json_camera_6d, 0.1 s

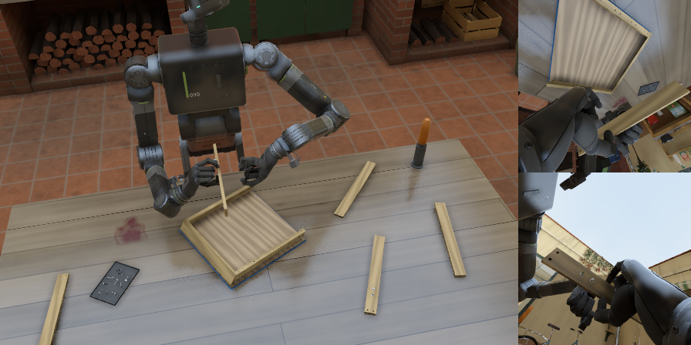R -123 -4 1721, 98 -14 10, -4 -73 -68, 18, tips 17 24 107, 17 70 107, 6 45 62, -10 43 56, -22 42 51. L -68 2 1711, -98 15 -9, -4 -73 -68, 30, tips 16 -16 107, 16 -78 107, 6 -43 74, -10 -40 66, -22 -39 60. Base. Camera 1415, -4 -73 -68
{"right": {"position": [-0.123, -0.004, 1.721], "rotation": [-0.168, -0.667, 0.726, -0.039, -0.731, -0.681], "gripper": 0.018, "thumb": [0.017, 0.024, 0.107], "index": [0.017, 0.070, 0.107], "middle": [0.006, 0.045, 0.062], "ring": [-0.010, 0.043, 0.056], "little": [-0.022, 0.042, 0.051]}, "left": {"position": [-0.068, 0.002, 1.711], "rotation": [0.168, 0.667, -0.726, -0.044, -0.730, -0.682], "gripper": 0.030, "thumb": [0.016, -0.016, 0.107], "index": [0.016, -0.078, 0.107], "middle": [0.006, -0.043, 0.074], "ring": [-0.010, -0.040, 0.066], "little": [-0.022, -0.039, 0.060]}, "base": [0.000, 0.000, 0.000]}

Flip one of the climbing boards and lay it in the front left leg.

{"right": {"position": [-0.124, -0.004, 1.721], "rotation": [-0.168, -0.667, 0.726, -0.039, -0.731, -0.681], "gripper": 0.003, "thumb": [0.017, 0.041, 0.100], "index": [0.020, 0.054, 0.101], "middle": [0.006, 0.045, 0.063], "ring": [-0.011, 0.043, 0.056], "little": [-0.022, 0.041, 0.051]}, "left": {"position": [-0.084, 0.004, 1.708], "rotation": [0.168, 0.666, -0.726, -0.045, -0.731, -0.681], "gripper": 0.030, "thumb": [0.016, -0.016, 0.108], "index": [0.016, -0.078, 0.108], "middle": [0.006, -0.043, 0.074], "ring": [-0.010, -0.040, 0.066], "little": [-0.021, -0.039, 0.059]}, "base": [0.000, 0.000, 0.000]}
